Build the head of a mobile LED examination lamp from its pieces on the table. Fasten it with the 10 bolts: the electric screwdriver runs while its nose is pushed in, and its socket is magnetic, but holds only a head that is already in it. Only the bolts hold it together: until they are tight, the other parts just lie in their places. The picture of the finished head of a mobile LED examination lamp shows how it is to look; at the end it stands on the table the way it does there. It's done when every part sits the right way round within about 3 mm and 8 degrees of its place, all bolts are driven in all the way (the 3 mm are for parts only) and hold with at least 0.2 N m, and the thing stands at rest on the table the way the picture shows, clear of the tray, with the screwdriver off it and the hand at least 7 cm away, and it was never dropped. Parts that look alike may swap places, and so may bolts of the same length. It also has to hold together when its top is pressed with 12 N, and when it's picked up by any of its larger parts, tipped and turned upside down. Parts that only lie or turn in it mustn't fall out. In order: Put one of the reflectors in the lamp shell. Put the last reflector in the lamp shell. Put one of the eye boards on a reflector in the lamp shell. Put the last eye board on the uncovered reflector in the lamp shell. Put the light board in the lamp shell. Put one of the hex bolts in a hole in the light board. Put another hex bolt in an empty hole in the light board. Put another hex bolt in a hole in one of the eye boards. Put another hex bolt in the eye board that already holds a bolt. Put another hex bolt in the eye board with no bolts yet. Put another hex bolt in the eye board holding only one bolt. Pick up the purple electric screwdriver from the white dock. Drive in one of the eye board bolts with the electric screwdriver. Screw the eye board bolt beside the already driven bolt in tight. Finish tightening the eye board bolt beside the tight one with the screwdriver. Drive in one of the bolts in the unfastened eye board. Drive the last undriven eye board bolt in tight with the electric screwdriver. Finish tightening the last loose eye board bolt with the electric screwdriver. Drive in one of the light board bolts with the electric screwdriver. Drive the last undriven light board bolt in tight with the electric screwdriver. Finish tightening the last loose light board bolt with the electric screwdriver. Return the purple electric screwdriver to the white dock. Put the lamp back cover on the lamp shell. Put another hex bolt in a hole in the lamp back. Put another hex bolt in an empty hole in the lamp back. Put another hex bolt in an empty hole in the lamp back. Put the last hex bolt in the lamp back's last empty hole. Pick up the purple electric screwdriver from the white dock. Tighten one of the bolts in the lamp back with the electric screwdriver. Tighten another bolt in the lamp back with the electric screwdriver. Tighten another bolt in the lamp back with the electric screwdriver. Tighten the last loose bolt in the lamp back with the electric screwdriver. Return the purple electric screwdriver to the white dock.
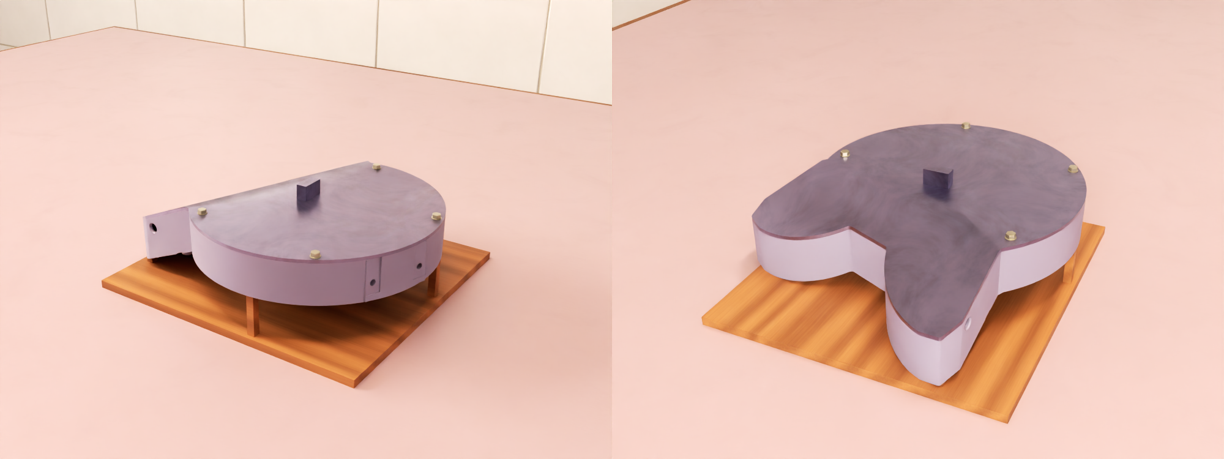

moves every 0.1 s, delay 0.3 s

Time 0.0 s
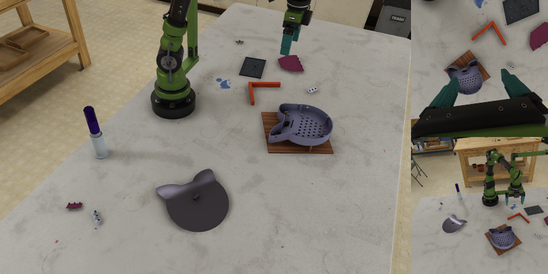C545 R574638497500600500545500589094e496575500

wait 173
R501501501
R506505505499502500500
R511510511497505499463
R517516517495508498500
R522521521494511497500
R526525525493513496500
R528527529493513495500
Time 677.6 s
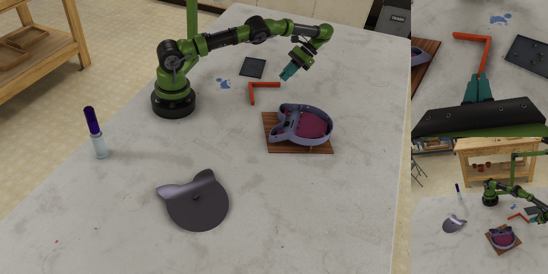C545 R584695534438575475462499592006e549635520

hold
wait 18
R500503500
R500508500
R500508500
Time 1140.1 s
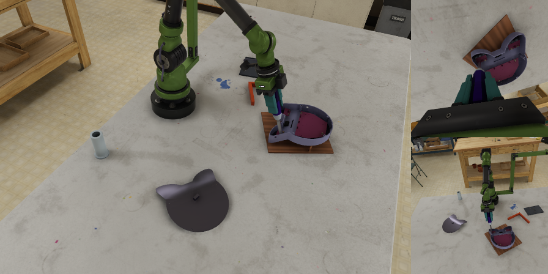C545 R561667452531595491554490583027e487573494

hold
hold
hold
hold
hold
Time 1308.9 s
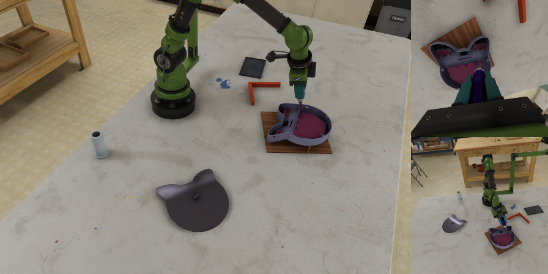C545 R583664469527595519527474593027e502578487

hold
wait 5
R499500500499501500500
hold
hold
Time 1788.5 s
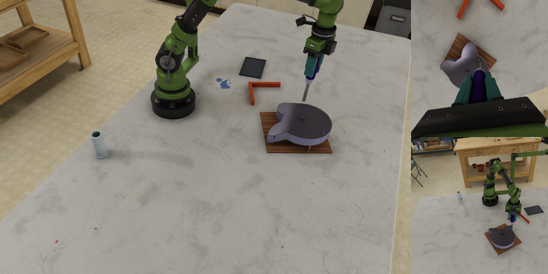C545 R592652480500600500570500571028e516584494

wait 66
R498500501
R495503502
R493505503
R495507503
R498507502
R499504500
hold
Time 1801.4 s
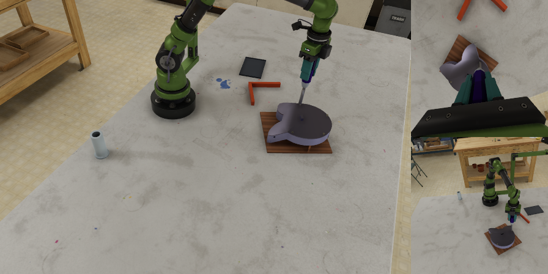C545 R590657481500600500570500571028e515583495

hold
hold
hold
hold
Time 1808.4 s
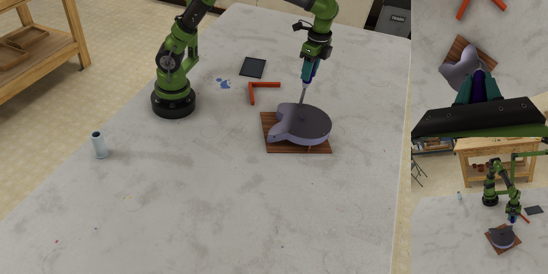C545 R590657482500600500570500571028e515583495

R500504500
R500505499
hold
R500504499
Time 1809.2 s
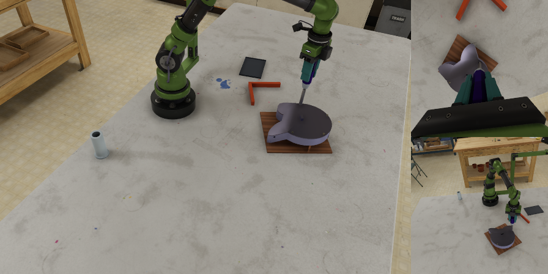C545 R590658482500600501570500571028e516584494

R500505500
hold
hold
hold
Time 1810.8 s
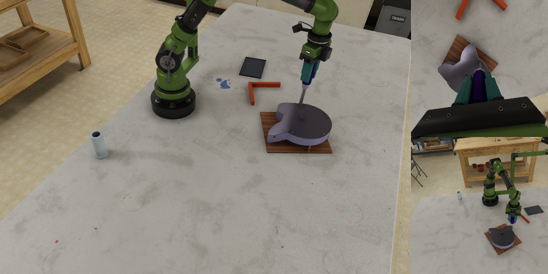C545 R590659482500600500570500571028e516584495

hold
hold
hold
hold
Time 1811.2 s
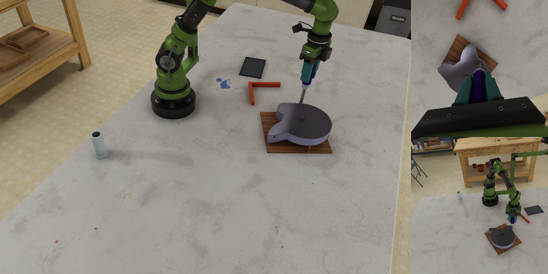C545 R590659482500600500570500571028e516584495

hold
hold
hold
hold
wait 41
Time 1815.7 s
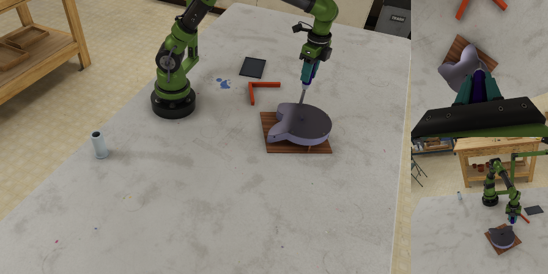C545 R590659482500600500570500571028e516584495

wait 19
R501503501499500501500
R504501503497500504500
R508500505495500508500
R511502507493500511500
R513504507492500513500
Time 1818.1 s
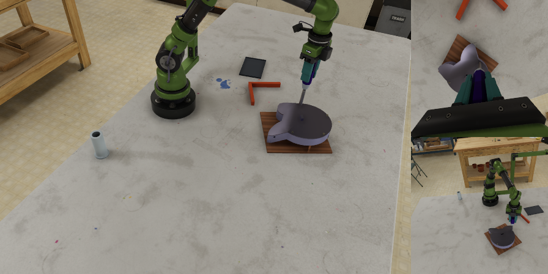C545 R591658482498600499570502571028e516584495

R513504507491500513500
R513505507491500512500
R513506506491500513500
R511505506492500510500
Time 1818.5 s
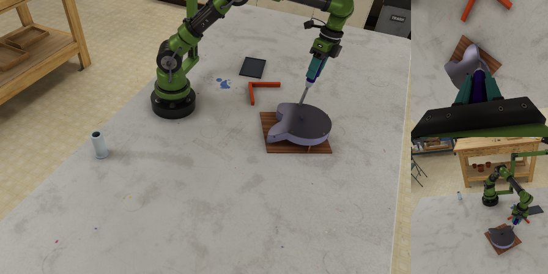C545 R596659485480597488568522570028e528593498

R507502504
R505497502499500501500
R505490501
R507486499501500498500
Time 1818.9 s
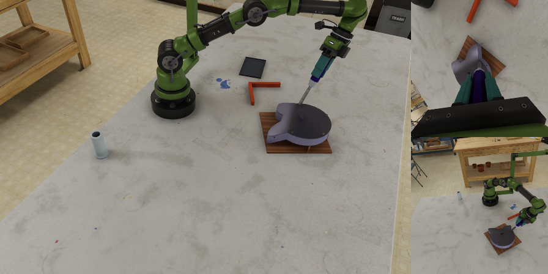C545 R600660488463590477562542566028e543612503

R510484492503501494500
R511485482505502491500
R511487472507502488500e494487478
R512489468508503486500
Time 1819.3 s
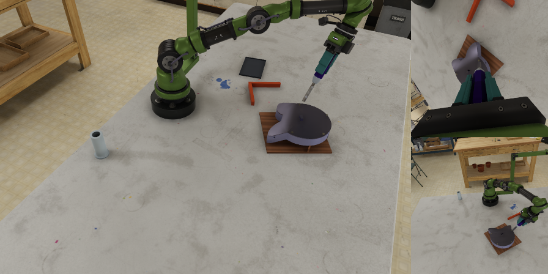C545 R603656488466591479563539567028e546618503

R512490468509503485500
R511493471508503485500
R510497474507503487500
R508502481505502490500
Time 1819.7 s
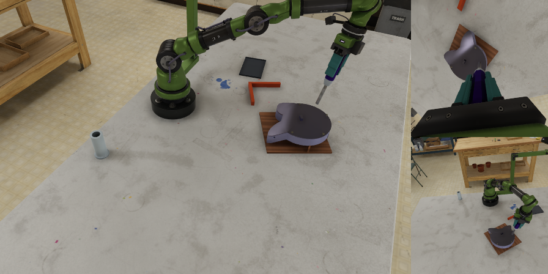C545 R608651476483598490572520567028e544614494

R504509491503501494500
R501510498
R500505500
hold
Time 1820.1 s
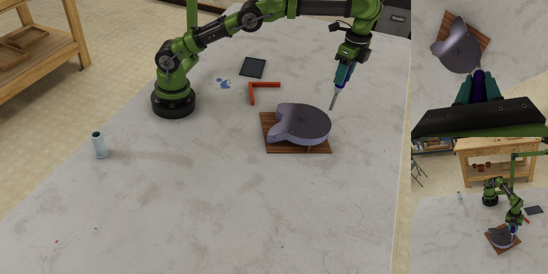C545 R612651466499600499576501565028e538607486

R500500500
hold
hold
hold
hold
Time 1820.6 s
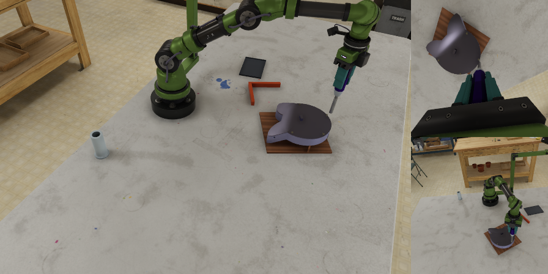C545 R612653465500600500576500565028e537605485

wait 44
R499499501
R497501503
R496503506
R497505504
R499505501
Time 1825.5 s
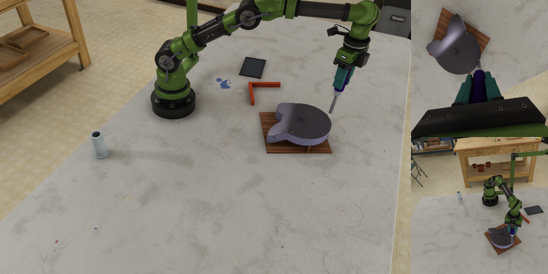C545 R611653466500600500576500565028e537605485

R500504500
R500501500
hold
hold
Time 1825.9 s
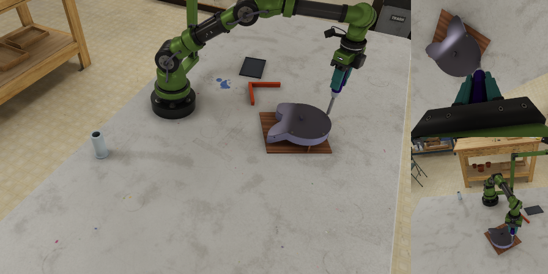C545 R610656467500600500576500565028e535602486

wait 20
R500500500
R500501500
R500502500
hold
R500501500
hold
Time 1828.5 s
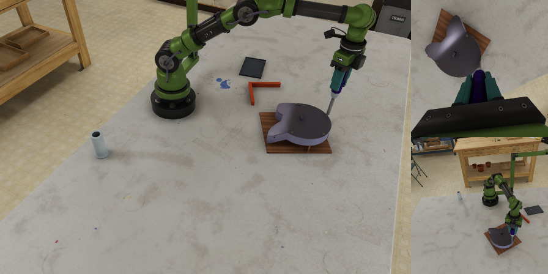C545 R610656467500600500576500565028e535602486

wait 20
R500502500
R499503500
R499502500
R499501500
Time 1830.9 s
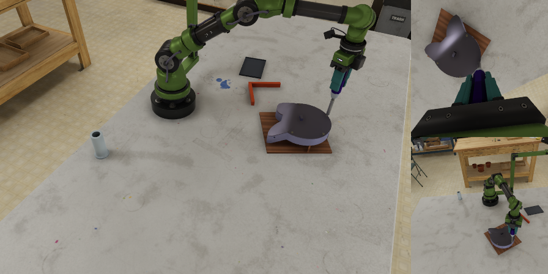C545 R610657467500600500576500565028e535602486

R498502500
R498502500
R498502500
R498502500
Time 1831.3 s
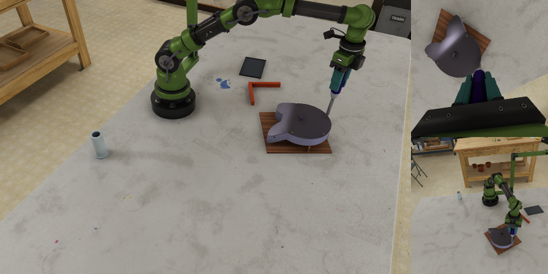C545 R610657467501600500576500565028e535602486

hold
hold
hold
R500502500
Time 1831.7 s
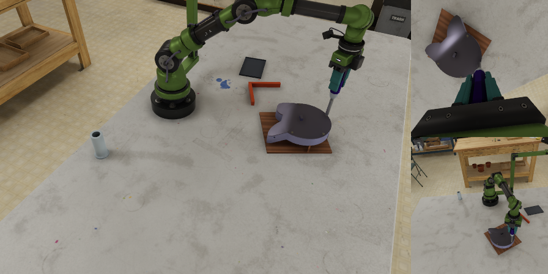C545 R610657467501600500576500566028e534601486

R501502500
hold
hold
hold
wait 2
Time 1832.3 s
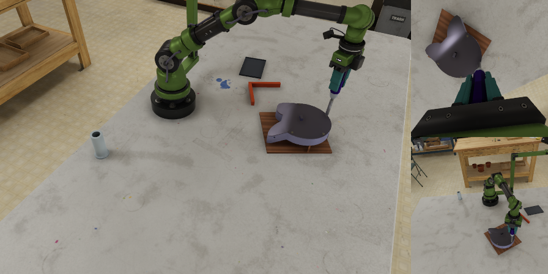C545 R610657467500600500576500565028e534601486

hold
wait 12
R500503500
R500505500
hold
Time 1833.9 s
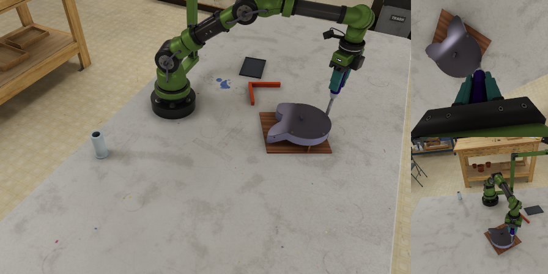C545 R610657467500600500576500565028e534601486

R500504500
hold
hold
hold
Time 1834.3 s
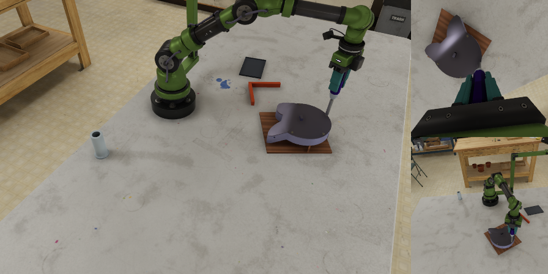C545 R610657467500600500576500565028e534601486

hold
R500501500
R500499500
hold
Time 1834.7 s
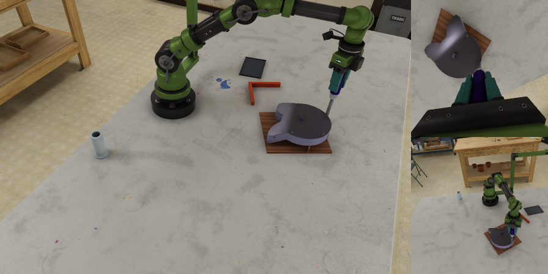C545 R610657467501600500576500565028e534601486

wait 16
R500501500
R500503500
R500505500
hold
R500504500
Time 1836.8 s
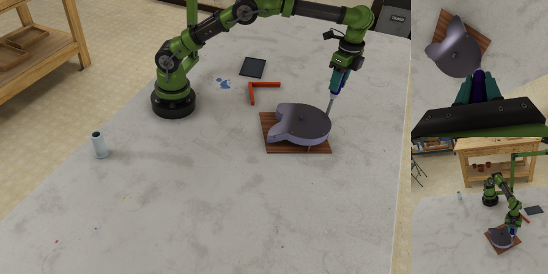C545 R610657467501600500576500565028e534601486

hold
R500504500
R500505500
hold
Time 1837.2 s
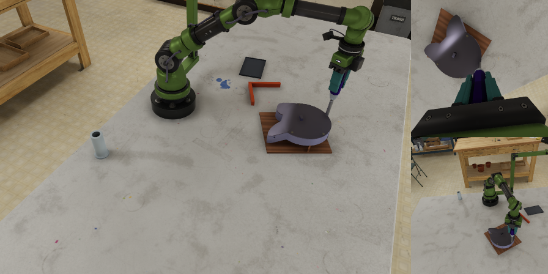C545 R610658467501600500576500565028e534601486

R500505500
hold
hold
hold
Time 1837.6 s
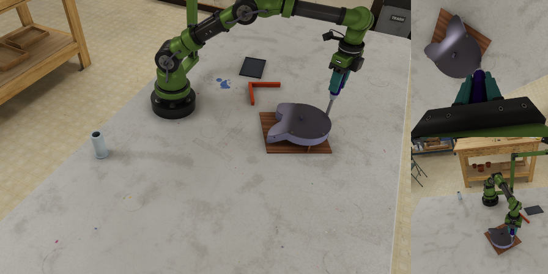C545 R610658467501600500576500565028e534601486

R500505500
hold
R500505500
hold
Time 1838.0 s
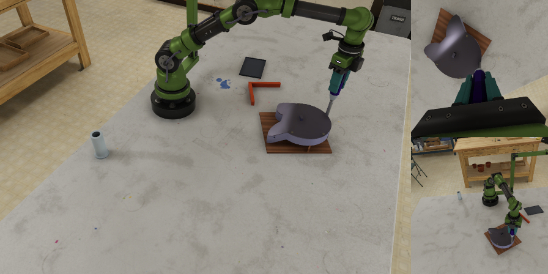C545 R610658467501600500576500565028e534601486

R500505500
hold
hold
hold
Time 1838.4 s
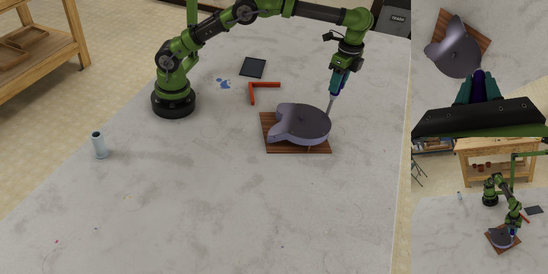C545 R610658467501600500576500565028e534601486

hold
hold
hold
hold
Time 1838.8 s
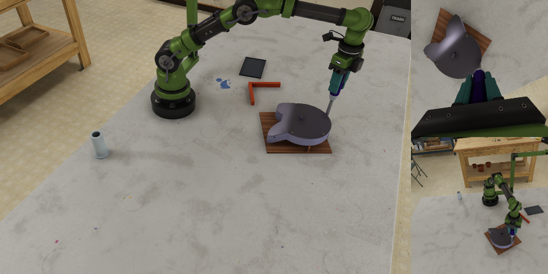C545 R610659467501600500576500565028e534601486

hold
hold
hold
hold
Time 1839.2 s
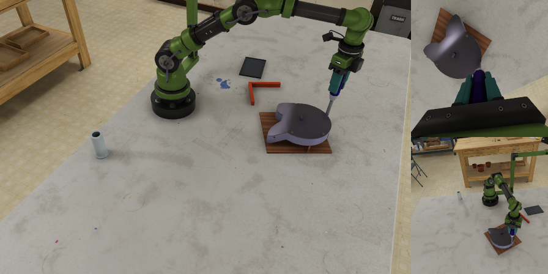C545 R610659467500600500576500565028e534601486

hold
hold
hold
hold
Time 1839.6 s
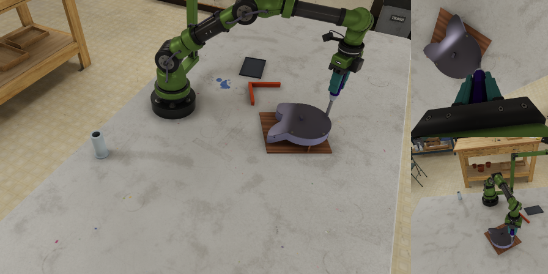C545 R610659467500600500576500566028e534601486

hold
hold
hold
hold
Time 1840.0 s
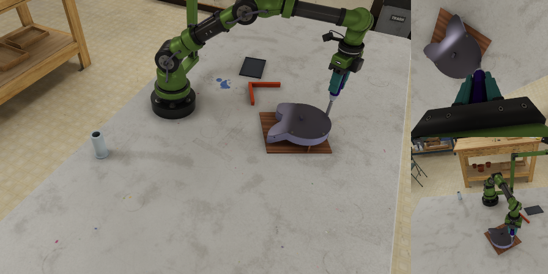C545 R610659467500600500576500565028e534601486

hold
hold
hold
hold
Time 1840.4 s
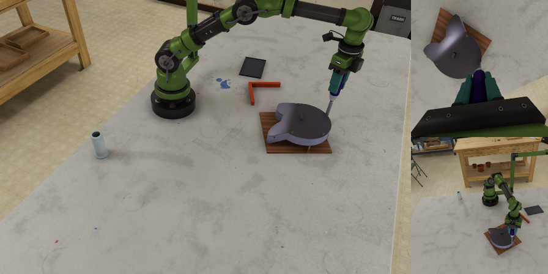C545 R610659467500600500576500565028e534601486

hold
hold
hold
hold
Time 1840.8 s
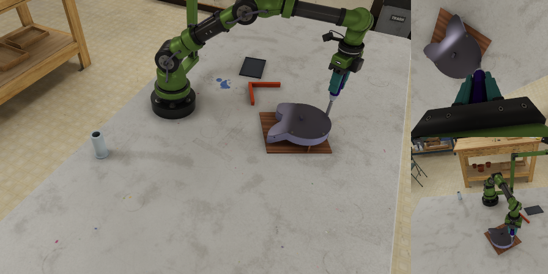C545 R610659467500600500576500565028e534601486

hold
hold
hold
hold
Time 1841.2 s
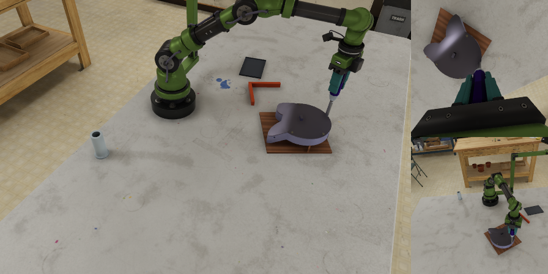C545 R610659467500600500576500565028e534601486

hold
hold
hold
hold
